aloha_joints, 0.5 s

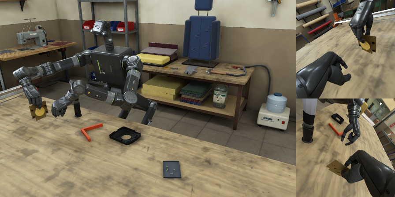R joints 90 24 -65 58 99 -79 -50, 634 -104 116, 0 -1 -100, 17 99 -1, 0, tips 16 36 123, 16 58 124, 6 45 63, -10 43 56, -22 41 51. L joints 66 24 -41 87 58 -72 18, 615 55 93, -5 -30 -95, -88 47 -10, 10, tips 15 -29 125, 15 -65 125, 7 -44 74, -10 -40 66, -21 -39 60. Torso joints 182. Base. Camera 1431 1193 734, -78 -49 -39, -53 85 -2
[1.153, 0.415, -0.720, 1.522, 1.018, -1.250, 0.312, 0.10, 0.015, -0.029, 0.125, 0.015, -0.065, 0.125, 0.007, -0.044, 0.074, -0.010, -0.040, 0.066, -0.021, -0.039, 0.060, 1.571, 0.416, -1.129, 1.006, 1.726, -1.375, -0.874, 0.00, 0.016, 0.036, 0.123, 0.016, 0.058, 0.124, 0.006, 0.045, 0.063, -0.010, 0.043, 0.056, -0.022, 0.041, 0.051, 0.182, 0.000, 0.000, 0.000]

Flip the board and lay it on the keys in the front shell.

[1.152, 0.415, -0.720, 1.523, 1.018, -1.250, 0.313, 0.10, 0.015, -0.029, 0.124, 0.015, -0.065, 0.126, 0.006, -0.043, 0.074, -0.010, -0.040, 0.066, -0.021, -0.039, 0.059, 1.570, 0.417, -1.129, 1.008, 1.727, -1.375, -0.875, 0.00, 0.016, 0.044, 0.120, 0.017, 0.049, 0.121, 0.006, 0.045, 0.063, -0.011, 0.043, 0.056, -0.021, 0.041, 0.051, 0.182, 0.000, 0.000, 0.000]
